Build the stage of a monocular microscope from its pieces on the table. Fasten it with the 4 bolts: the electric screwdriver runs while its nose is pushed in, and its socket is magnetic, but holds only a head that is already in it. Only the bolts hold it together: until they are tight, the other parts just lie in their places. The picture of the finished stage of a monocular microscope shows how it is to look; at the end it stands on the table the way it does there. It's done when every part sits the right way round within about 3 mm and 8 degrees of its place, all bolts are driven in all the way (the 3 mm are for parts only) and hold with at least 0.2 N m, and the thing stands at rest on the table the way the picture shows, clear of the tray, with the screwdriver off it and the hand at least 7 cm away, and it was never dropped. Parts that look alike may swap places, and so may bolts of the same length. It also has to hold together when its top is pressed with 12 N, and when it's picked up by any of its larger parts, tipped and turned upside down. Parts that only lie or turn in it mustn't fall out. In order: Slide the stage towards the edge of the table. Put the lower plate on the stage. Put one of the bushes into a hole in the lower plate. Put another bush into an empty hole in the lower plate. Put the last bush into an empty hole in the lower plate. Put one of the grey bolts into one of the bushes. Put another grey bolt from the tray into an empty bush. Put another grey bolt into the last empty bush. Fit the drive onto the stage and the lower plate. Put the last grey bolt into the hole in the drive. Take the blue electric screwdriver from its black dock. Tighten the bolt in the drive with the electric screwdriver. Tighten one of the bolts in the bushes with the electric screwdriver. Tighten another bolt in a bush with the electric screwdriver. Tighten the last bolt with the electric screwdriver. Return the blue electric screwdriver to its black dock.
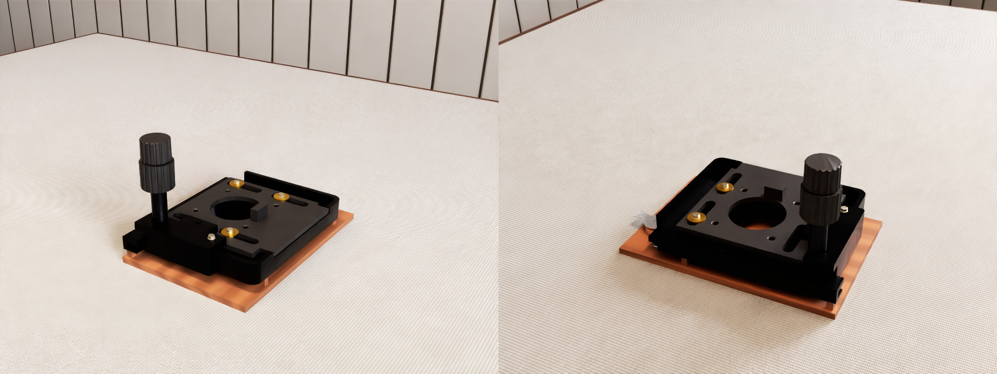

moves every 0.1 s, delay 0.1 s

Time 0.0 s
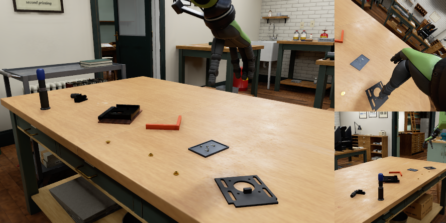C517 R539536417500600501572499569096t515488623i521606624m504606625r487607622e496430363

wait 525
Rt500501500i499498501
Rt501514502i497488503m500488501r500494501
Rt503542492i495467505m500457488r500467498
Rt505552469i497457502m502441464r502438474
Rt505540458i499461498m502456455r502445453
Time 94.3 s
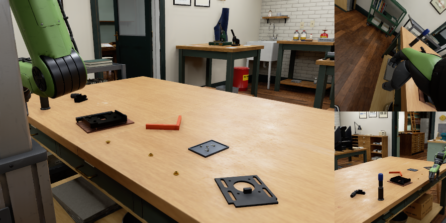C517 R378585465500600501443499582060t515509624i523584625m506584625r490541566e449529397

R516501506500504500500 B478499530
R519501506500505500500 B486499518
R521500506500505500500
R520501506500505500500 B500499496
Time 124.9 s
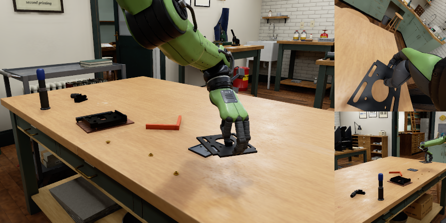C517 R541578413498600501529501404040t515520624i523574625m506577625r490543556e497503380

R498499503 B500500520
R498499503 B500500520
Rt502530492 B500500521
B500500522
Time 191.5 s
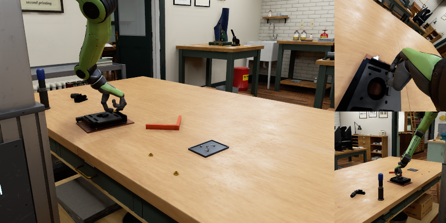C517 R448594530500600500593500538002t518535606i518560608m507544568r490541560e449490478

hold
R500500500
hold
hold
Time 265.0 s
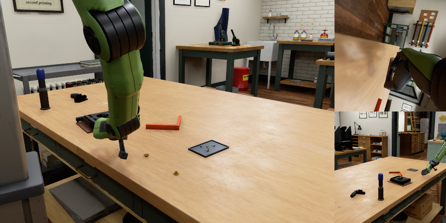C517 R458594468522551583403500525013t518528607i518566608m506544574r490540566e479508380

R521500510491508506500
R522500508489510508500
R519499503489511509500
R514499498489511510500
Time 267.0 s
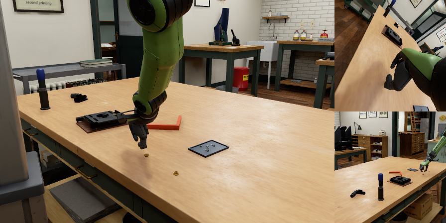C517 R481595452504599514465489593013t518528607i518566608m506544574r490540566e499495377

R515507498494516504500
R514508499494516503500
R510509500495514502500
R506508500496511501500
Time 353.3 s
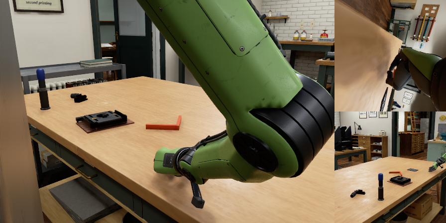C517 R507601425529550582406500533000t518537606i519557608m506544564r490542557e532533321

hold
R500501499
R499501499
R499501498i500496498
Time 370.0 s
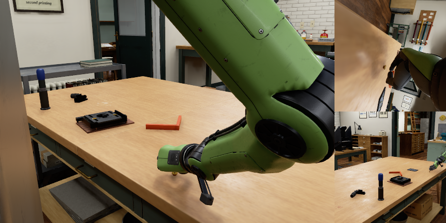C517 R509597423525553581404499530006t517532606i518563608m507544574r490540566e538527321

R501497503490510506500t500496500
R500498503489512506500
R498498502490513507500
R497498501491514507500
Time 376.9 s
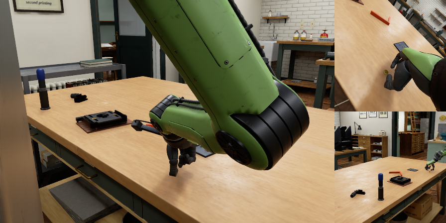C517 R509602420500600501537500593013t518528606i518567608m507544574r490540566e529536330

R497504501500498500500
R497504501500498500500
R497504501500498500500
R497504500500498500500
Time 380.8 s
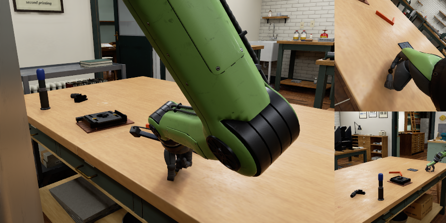C517 R508605420500600500533500594009t517529606i518564607m507544570r490540562e526537330

Ri500499500
Ri500498500
Rt500501500r500500499
Rt500501500
Rt500502500i500499500
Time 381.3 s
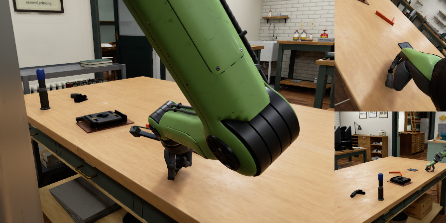C517 R507605421500600500533500594006t517532606i518562607m507544568r490541560e526537330

Ri500498500
hold
Rt500501500
Rt500502499i500498499
hold
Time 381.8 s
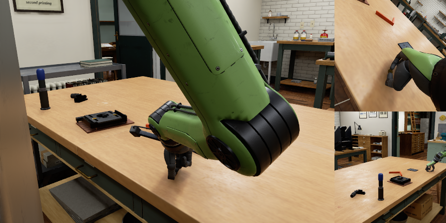C517 R507605421500600500533500594004t517533606i518560607m507544568r490541560e526537330

hold
hold
hold
hold
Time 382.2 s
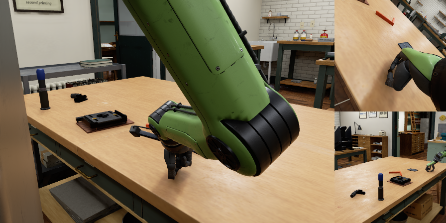C517 R507605421500600500533500594003t517534605i518560607m507544568r490541560e526537330

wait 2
R500499500
R500498500
R500496500500501500500
R500495500
R500493500500502500500
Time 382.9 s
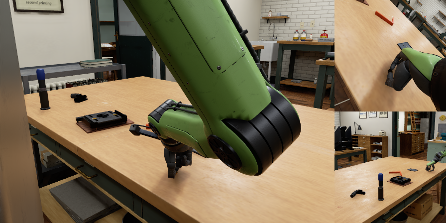C517 R508603421500600500534500594003t517534605i518560607m507544568r490541560e527537330

R500491499500502500500
R500493499
R500497500500501500500
R500500500
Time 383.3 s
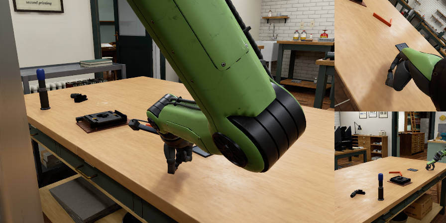C517 R508601420500600501536499593003t517534605i518560607m507544568r490541560e528536330

hold
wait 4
Rt501501500
hold
hold
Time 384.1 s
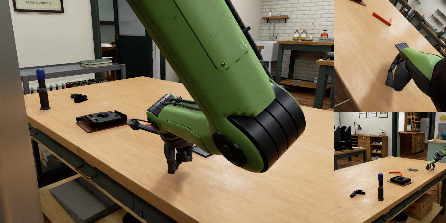C517 R508601420500600500536500593003t518534606i518560607m507544568r490541560e528536330

hold
hold
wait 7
Rt499502499
hold
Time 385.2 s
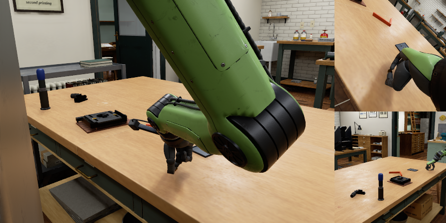C517 R508601420500600500536500593003t518534606i518560607m507544568r490541560e528536330

hold
Ri500498500
hold
hold
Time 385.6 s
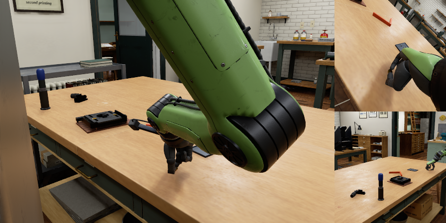C517 R508601420500600500536500593003t517534606i518560607m507544568r490541560e528536330

hold
Rt501502500
hold
hold
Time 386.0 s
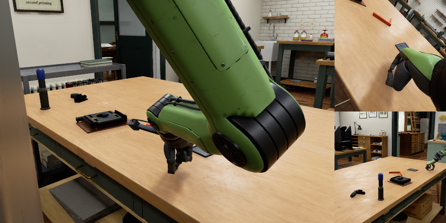C517 R508601420500600500536500593002t517534606i518560608m507544568r490541560e528536330

hold
hold
hold
Ri501497499
hold
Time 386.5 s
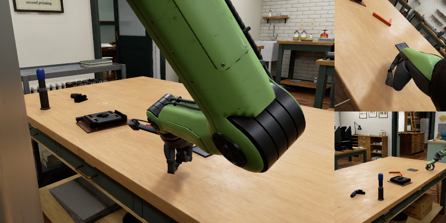C517 R508601420500600500536500593002t518534606i518560608m507544568r490541560e528536330

Rt500502499
Ri500498499
hold
hold
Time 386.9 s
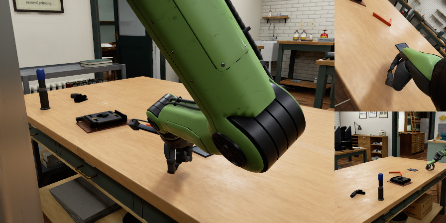C517 R508601420500600500536500593002t518534606i518559608m507544568r490541560e528536330

hold
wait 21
R500496500500501500500
R500490501500504500500
R500482502500506500500
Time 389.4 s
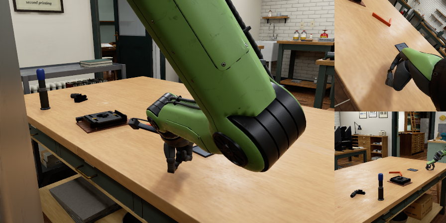C517 R508599420500600500539500592002t518534606i518559608m507544568r490541560e529536331

R500476502500508500500
R500476501500509500500
R499481499500507500500
R499488499500504500500
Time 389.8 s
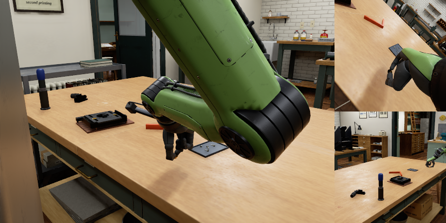C517 R508590421500600501549499587002t518534606i518559608m507544568r490541560e531534333

hold
hold
hold
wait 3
Rt499502499
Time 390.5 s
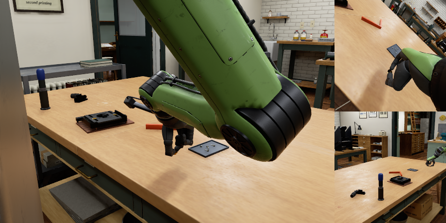C517 R508589421500600501550499587002t518534606i518559608m507544568r490541560e531534333

hold
hold
Rt500502499 B504500502
R497500501 B513500508
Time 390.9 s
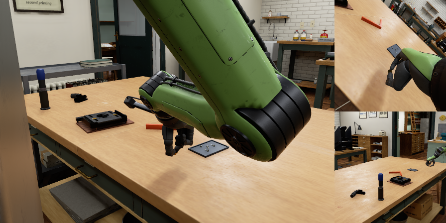C517 R507589421500600501550499587002t517534606i518559608m507544568r490541560e531534334

R493500505499498500500 B524500515
R489500509499497500500 B535501522
R488501509499497500500 B545501527
R489500507499497500500 B553501531
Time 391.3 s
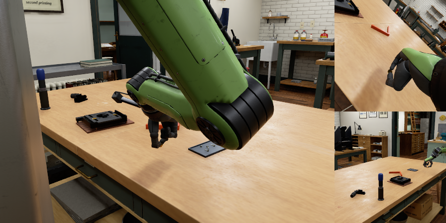C517 R492588439499600500542500591002t517534606i518559608m507544568r490541560e520537353

R491500505 B559502535
R491500504500498500500 B564502539
R492500504500498500500 B567503540
R495500502 B569503541
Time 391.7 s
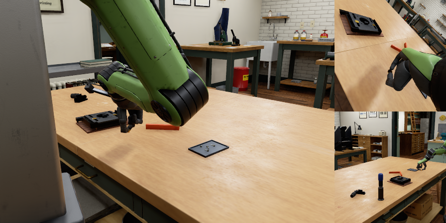C517 R459588474499600499526501597002t517534606i518559608m507544568r490541560e501539387

R496499501500499500500 B568503540
R499499499 B566502537
R502499499t501502499 B561502535
R504500498500501500500 B554502533
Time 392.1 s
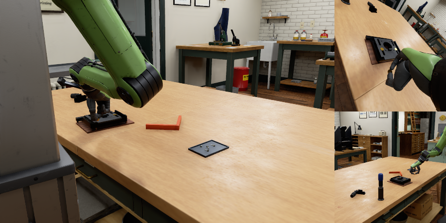C517 R433588497500600499516501599002t517534606i518559608m507544568r490541560e480539418

R505500497500502500500 B546502528
R507499497501502500500 B538501522
R511499496501503500500 B528501515
R513499496501503500500 B516500509
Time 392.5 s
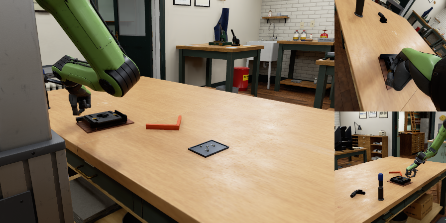C517 R415589511500600499512501599002t518534606i518559608m507544568r490541560e469537436

R513499496501503500500
R513500496501503500500
R509500497
R504500499
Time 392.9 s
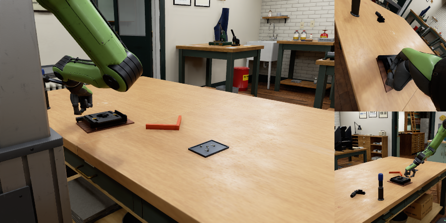C517 R419589511500600500516500599002t518534606i518559608m507544568r490541560e472535437

hold
Rt500502499
R500499500500501500500
hold
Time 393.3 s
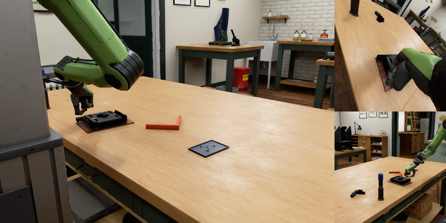C517 R419589511500600500516500599002t517534606i518559608m507544568r490541560e472534437

R501500500
hold
R499500500
hold
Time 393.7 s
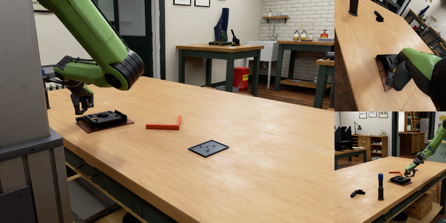C517 R419589511500600500516500599002t517534606i518559608m507544568r490541560e472534438

hold
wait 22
R500499501500501500500
R501496506500504500500
R502493512501507500500
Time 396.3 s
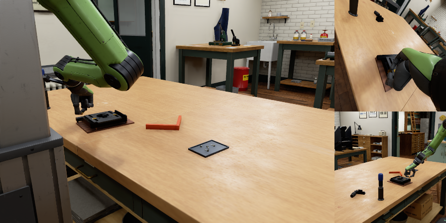C517 R419588512500600500519500598002t517534606i518559608m507544568r490541560e471535438

R505493521501511500500
R508494528501515499500
R511496530500516499500
R513499529500516499500
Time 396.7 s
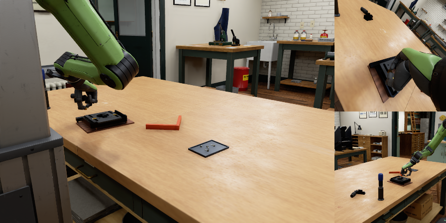C517 R422586522500600501537499593002t517534606i518559608m507544568r490541560e466535446

R516501528500516500500
R519503527500516500500
R522506526500516500500
R524509524500516500500
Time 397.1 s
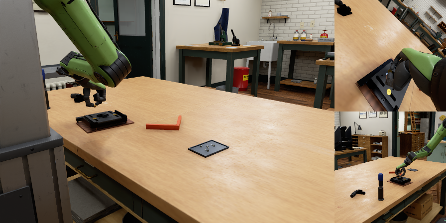C517 R430588534501600500558499581002t517534606i518559608m507544568r490541560e460535454

R525511523500516500500
R524511519500514500500
R517510512
R510509505
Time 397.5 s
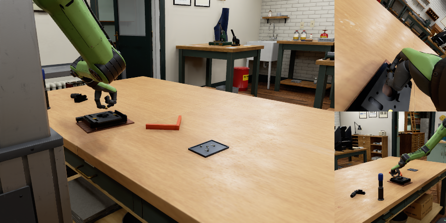C517 R439593542501600500572500569002t517534606i518559608m507544568r490541560e456533460

R504506501
R501503500
R500501500501499500500
hold
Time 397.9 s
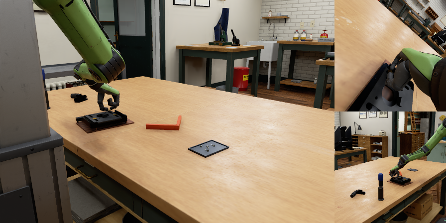C517 R440595542500600500572499570002t517534606i518559608m507544568r490541560e456533459

hold
hold
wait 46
R500500500499501500500
R500500499499503500500
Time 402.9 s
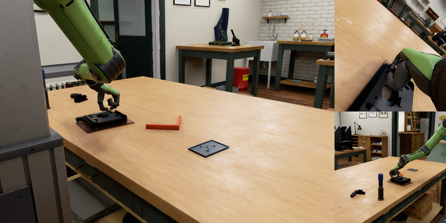C517 R440595542501600500572499570002t517534606i518559608m507544568r490541560e456533459

R500501499498505500500
R500501500499504500500
hold
hold
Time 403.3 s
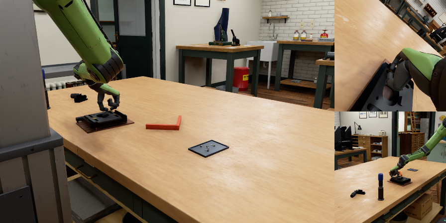C517 R440595542500600499575501566002t517534606i518559608m507544568r490541560e455534460

hold
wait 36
R500500500500501500500
hold
hold
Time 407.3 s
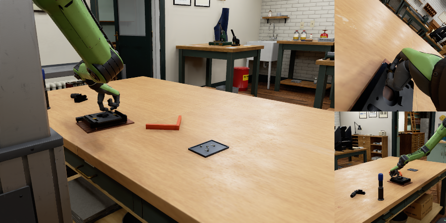C517 R440595542500600499576501565002t517534606i518559608m507544568r490541560e455534461

R500500500
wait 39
R500501500
hold
R499502501500499500500
hold
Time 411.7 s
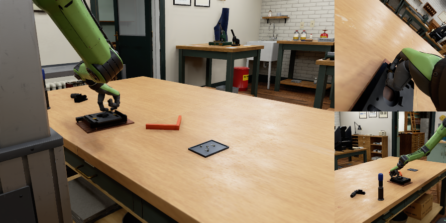C517 R440596542500600499576501565002t517534606i518559608m507544568r490541560e454534461

R500501500
hold
hold
hold
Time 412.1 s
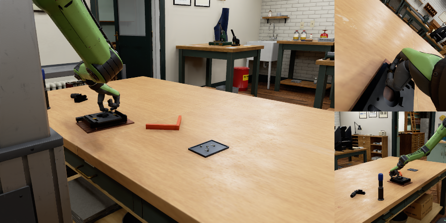C517 R440596542500600499575501566002t517534606i518559607m507544568r490541560e454534461

hold
hold
hold
hold
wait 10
